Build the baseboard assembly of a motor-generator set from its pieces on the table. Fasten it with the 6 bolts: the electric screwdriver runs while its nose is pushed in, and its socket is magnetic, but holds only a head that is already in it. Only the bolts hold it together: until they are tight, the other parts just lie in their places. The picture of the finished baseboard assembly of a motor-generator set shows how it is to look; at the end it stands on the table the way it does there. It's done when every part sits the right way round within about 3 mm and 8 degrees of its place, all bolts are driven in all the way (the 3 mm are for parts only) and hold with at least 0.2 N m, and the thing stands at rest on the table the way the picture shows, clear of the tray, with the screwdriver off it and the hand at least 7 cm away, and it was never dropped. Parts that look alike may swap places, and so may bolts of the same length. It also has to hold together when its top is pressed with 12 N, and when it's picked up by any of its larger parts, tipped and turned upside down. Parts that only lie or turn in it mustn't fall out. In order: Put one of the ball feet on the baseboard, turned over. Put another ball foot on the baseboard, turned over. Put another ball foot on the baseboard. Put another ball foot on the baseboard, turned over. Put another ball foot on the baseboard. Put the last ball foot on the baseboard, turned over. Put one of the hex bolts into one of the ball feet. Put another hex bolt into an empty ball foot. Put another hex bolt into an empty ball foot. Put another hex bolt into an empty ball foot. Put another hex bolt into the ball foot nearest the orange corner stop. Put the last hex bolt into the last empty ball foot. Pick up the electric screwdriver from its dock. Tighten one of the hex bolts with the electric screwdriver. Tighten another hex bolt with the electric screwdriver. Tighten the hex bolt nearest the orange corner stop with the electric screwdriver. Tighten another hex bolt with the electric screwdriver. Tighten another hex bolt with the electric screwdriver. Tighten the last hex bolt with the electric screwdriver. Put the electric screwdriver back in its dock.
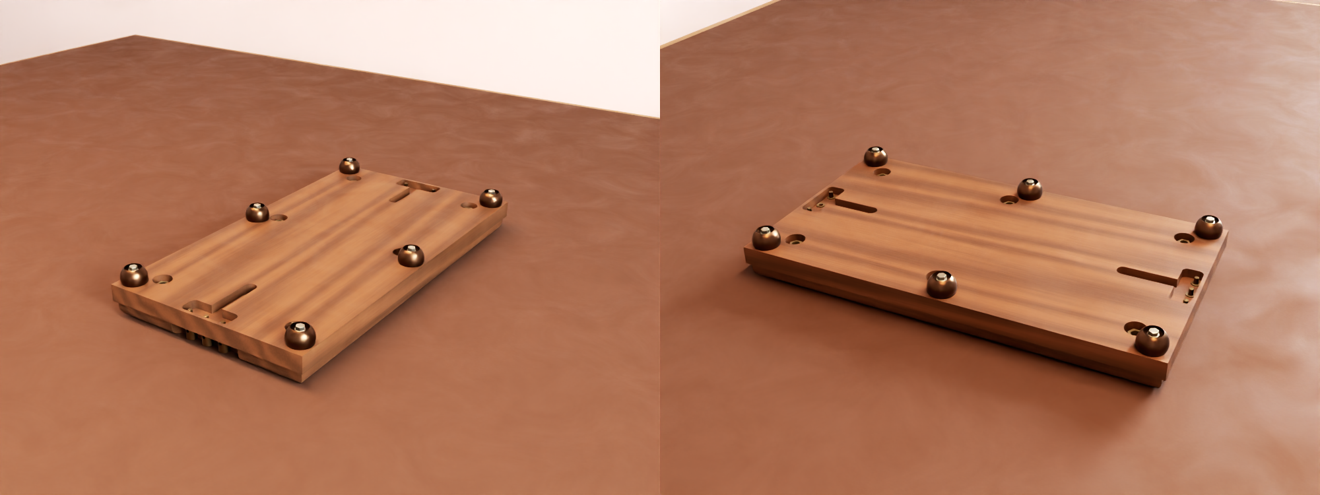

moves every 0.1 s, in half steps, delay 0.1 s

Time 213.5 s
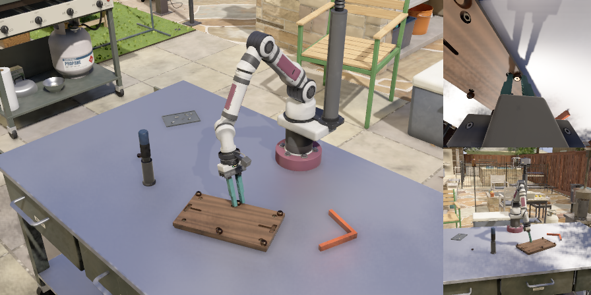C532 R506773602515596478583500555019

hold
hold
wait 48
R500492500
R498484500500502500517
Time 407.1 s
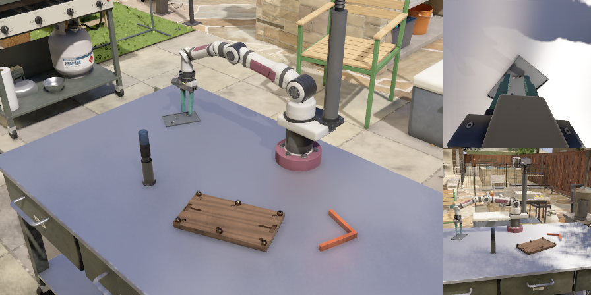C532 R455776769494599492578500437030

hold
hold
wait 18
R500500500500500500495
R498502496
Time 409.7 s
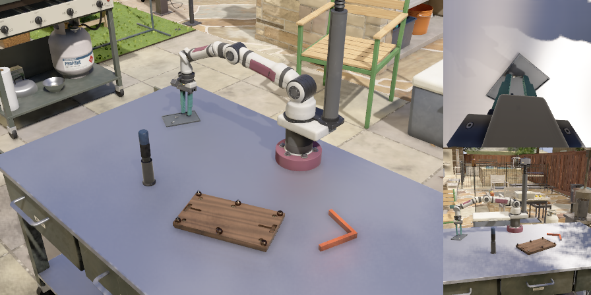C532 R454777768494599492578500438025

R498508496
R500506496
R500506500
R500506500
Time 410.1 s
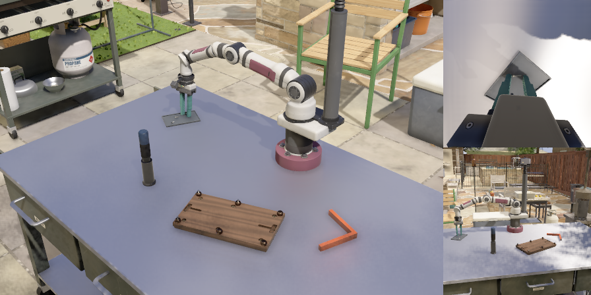C532 R453779767493599492579501438025

R500506500
R500508500
R500500500
hold
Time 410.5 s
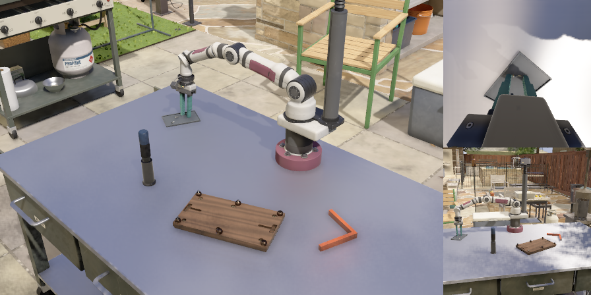C532 R453779767493599492579500438025

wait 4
R500500500500500500475
hold
hold
hold
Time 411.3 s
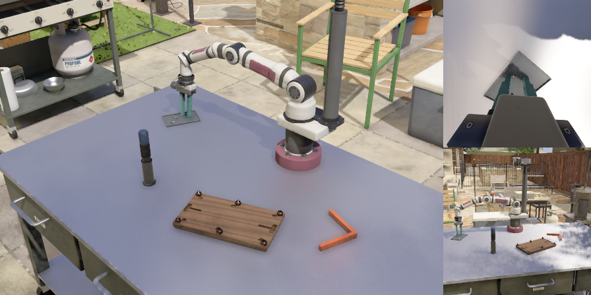C532 R453779767493599492579500438019

hold
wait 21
R500494500500498500500
R500488500500492500500
R502482498502480500500
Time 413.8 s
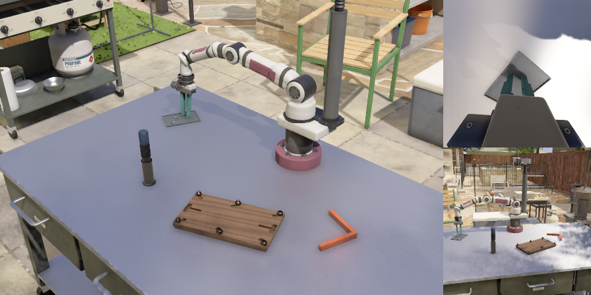C532 R453778767493599492580501440018

R502478496502466500500
R503476492502450500500
R507474489504436500500
R509480487504428498500
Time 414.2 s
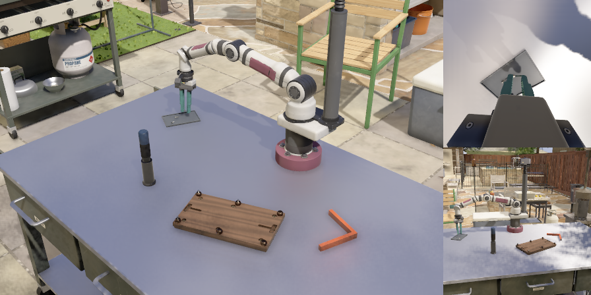C532 R454773766496600493596502472018

R507488485504424498500
R507494487502426498500
R507498489500430498500
R507504489500428496500
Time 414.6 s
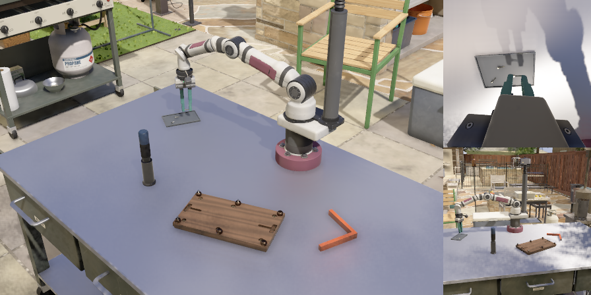C532 R456771763501600493596501527018

R507508489500426496500
R505514489498428496500
R505518489498432496500
R505520489498446496500
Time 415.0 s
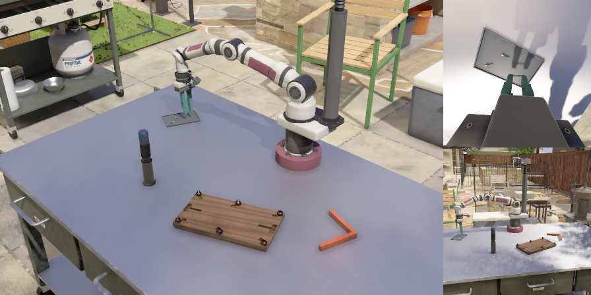C532 R457774760507600494568500573018

R503520494498462498500
R502516496498478500500
R502510498498490500500
hold
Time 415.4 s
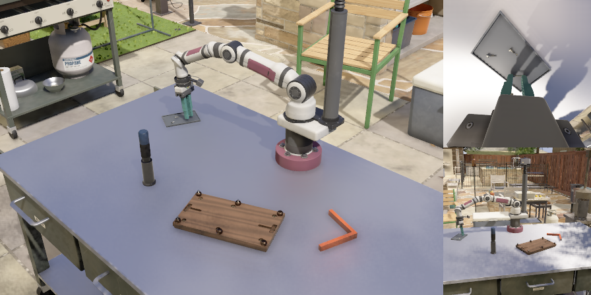C532 R457777759509599494552501585018

R500502502
hold
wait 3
R500502500
R500504498
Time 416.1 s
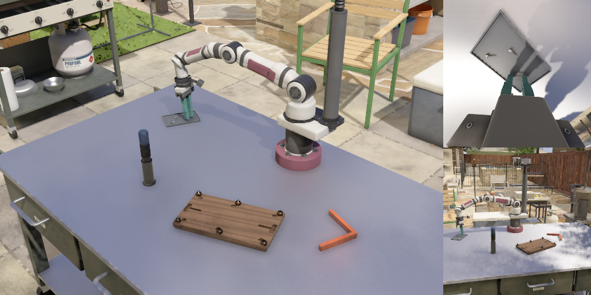C532 R457778760509599494552501585018

R498506498
R498506500
R498506502
R500506500
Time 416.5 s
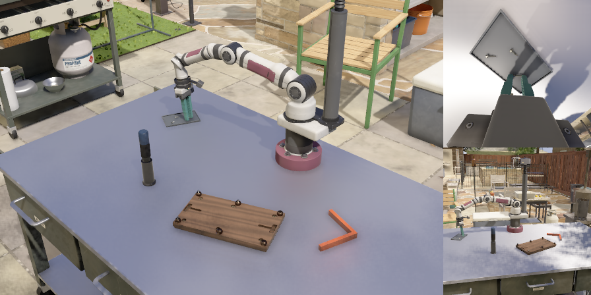C532 R457779759509599494552501585018

R500506500
R502506500
R500500500
hold
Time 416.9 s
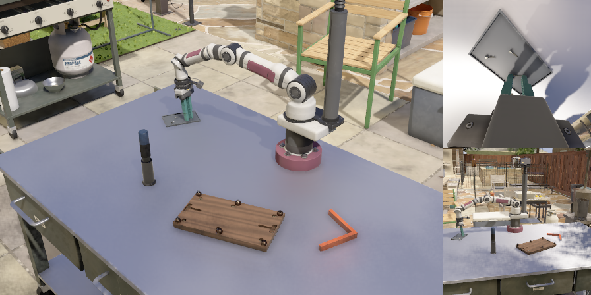C532 R457779760509599494552501585018

hold
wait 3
R500500500500500500515
R502500500500500500507
hold
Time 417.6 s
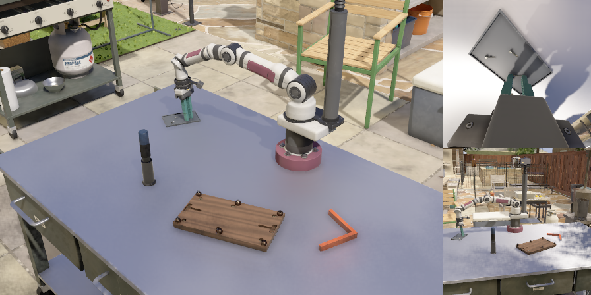C532 R457779759509599494552501585022

R500500500
hold
hold
hold
hold
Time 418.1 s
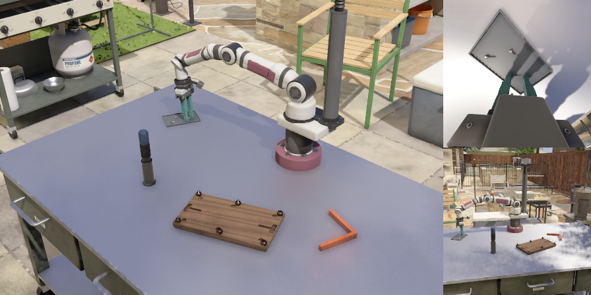C532 R457779759509599494552501585025

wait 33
R500498500500498500500
R500494500502496500500
R500486498504492498493
R500476496506484495500
R500468496507470493500
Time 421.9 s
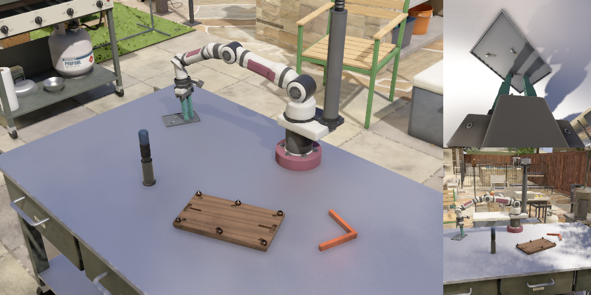C532 R457777759510599496548498588018

R502460496513454487500
R500458496516442480500
R498464496518438476500
R496474496516436474500
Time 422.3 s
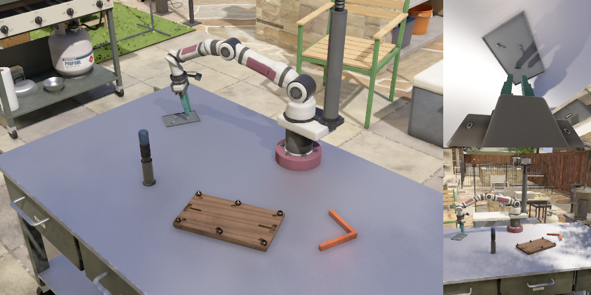C532 R457769758519597511513486598018

R496484498515438472500
R496494498513440469500
R496504496513442465500
R496514496512442463500
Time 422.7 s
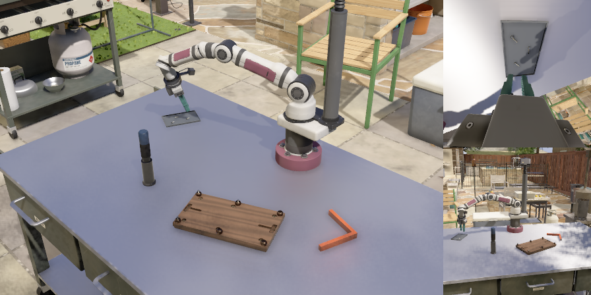C532 R456766758530590533463479591018

R494526499510442459500
R494534499510444457500
R494532499508454463500
R496526498507466471500
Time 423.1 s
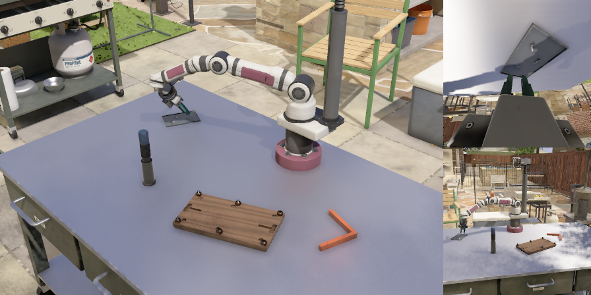C532 R455772757537576553425491565018

R498520500504476482500
R498512500503486490500
R498506498502494496500
R500502500
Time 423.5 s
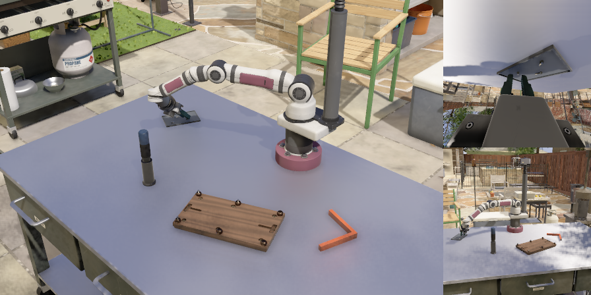C532 R455775757538569561415500553018

hold
hold
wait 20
R500500500500500500495
R500502504
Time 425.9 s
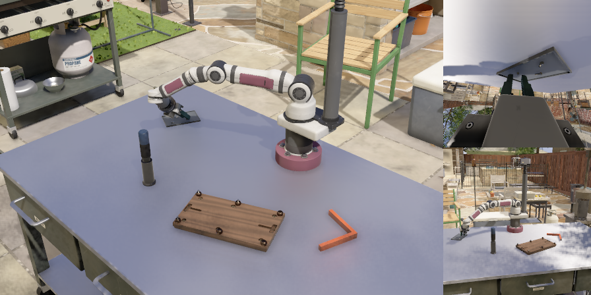C532 R455775757537569562415500552018

R503506508
R503508510
R503506508
R503506506
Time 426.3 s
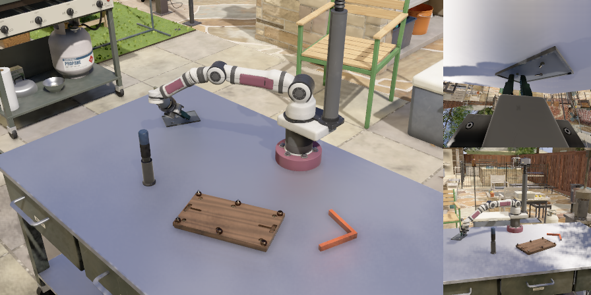C532 R455777759538569561415500552013

R502506504
R500506502500498500500
R500506502
R500504500
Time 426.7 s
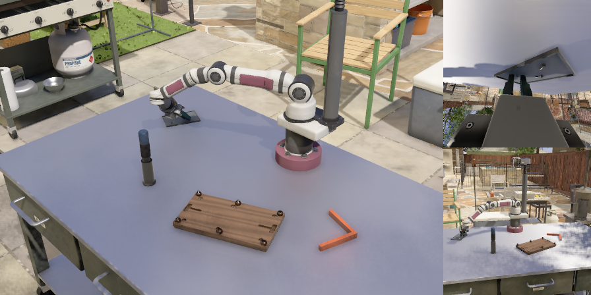C532 R455778760537569562414500552013

R500504498
R500508498
R500510500
R502500500
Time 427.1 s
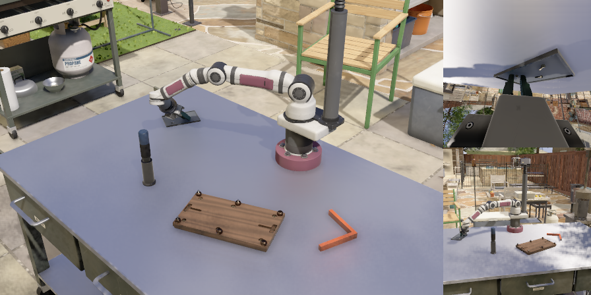C532 R455778760537569562414500552013

R502500500
hold
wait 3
R500500500500500500487
hold
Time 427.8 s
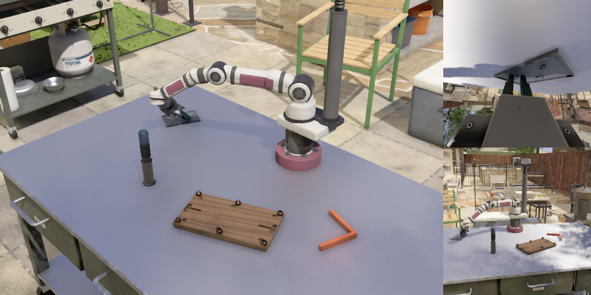C532 R455778760537569562414500552013

hold
hold
hold
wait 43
R500494500
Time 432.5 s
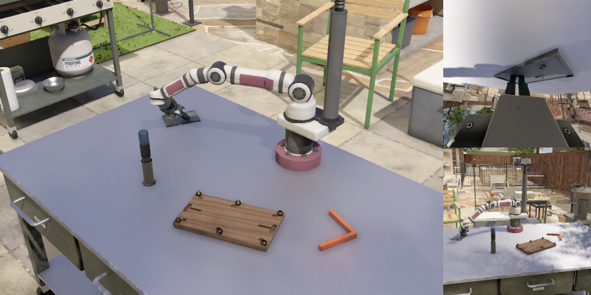C532 R455778760537569562414500552006

R500486498
R497472488498498500500
R494460477494496499500
R488452461492494499500
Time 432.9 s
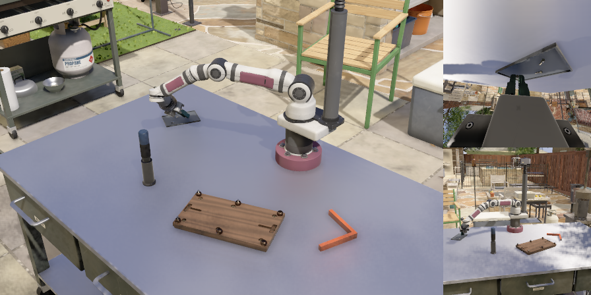C532 R455772757536570561413501550006

R483450447488492499500
R479448432486490499500
R476446418482488502500
R473446410480486502500
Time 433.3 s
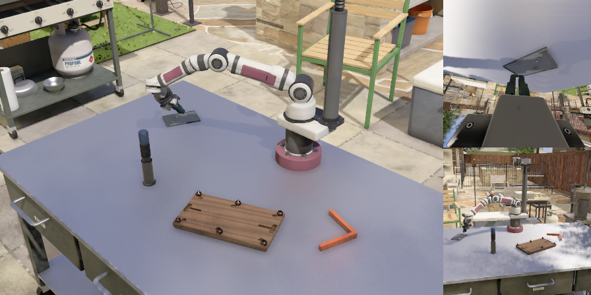C532 R450761743530577557409505542006

R471448406480484500500
R477452406480482500500
R484454403478482502500
R490458400478482502500
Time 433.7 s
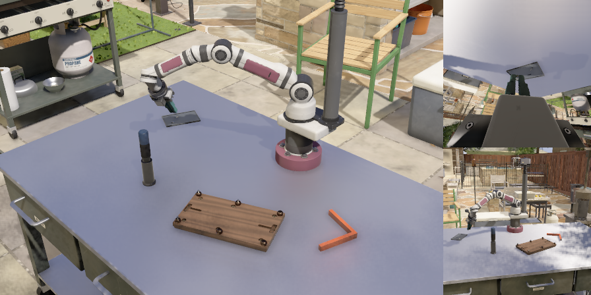C532 R445750722522585549405508529006

R492464398478482502500
R494466396476480500500
R498466394476480500500
R500470396478480500500
